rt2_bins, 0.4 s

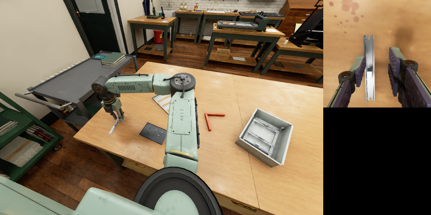R 548 405 798, 0 0 -100, 10 -100 0, 34. Base. Head 17 47. Camera 232 23 1336, 65 20 -73, 29 -96 0

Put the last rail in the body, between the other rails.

0 127 137 132 128 128 128 183 128 128 128 128 128
